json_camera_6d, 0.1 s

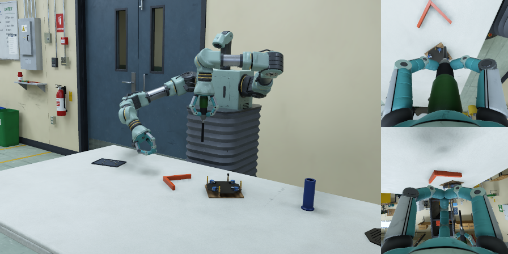R -174 120 1715, 56 75 -35, 83 -49 27, 0, tips 0 -8 132, 7 4 132, -7 4 133. L 53 -47 1571, -4 98 17, -1 -18 98, 24, tips 0 20 131, 15 -11 132, -19 -8 132. Base. Camera 538, 3 -98 -18
{"right": {"position": [-0.174, 0.120, 1.715], "rotation": [-0.036, 0.442, 0.896, 0.830, -0.487, 0.273], "gripper": 0.000, "thumb": [0.000, -0.008, 0.132], "index": [0.007, 0.004, 0.132], "middle": [-0.007, 0.004, 0.133]}, "left": {"position": [0.053, -0.047, 1.571], "rotation": [-0.999, -0.041, -0.019, -0.011, -0.176, 0.984], "gripper": 0.024, "thumb": [0.000, 0.020, 0.131], "index": [0.015, -0.011, 0.132], "middle": [-0.019, -0.008, 0.132]}, "base": [0.000, 0.000, 0.000]}

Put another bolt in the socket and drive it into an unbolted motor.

{"right": {"position": [-0.111, 0.116, 1.685], "rotation": [0.222, 0.371, 0.902, 0.720, -0.686, 0.105], "gripper": 0.000, "thumb": [0.000, -0.005, 0.130], "index": [0.003, 0.002, 0.129], "middle": [-0.002, 0.001, 0.130]}, "left": {"position": [0.053, -0.048, 1.571], "rotation": [-0.999, -0.041, -0.019, -0.011, -0.175, 0.984], "gripper": 0.009, "thumb": [0.000, 0.004, 0.120], "index": [-0.005, 0.002, 0.114], "middle": [0.004, 0.002, 0.114]}, "base": [0.000, 0.000, 0.000]}
